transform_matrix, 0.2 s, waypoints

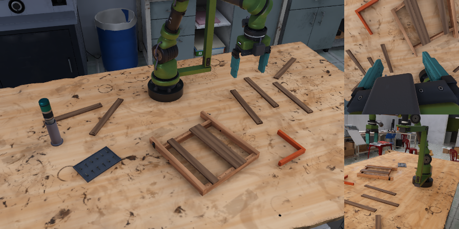R 387 178 313, 0 0 -100, 2 -100 0, 94. Camera 1163 -335 857, -74 23 -64, 30 95 0
matrix: 1.000 0.016 0.001 0.387 0.016 -1.000 -0.002 0.178 0.001 0.002 -1.000 0.313; gripper: 0.094

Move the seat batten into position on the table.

matrix: 0.998 0.069 0.001 0.392 0.069 -0.998 -0.002 0.158 0.000 0.002 -1.000 0.277; gripper: 0.070
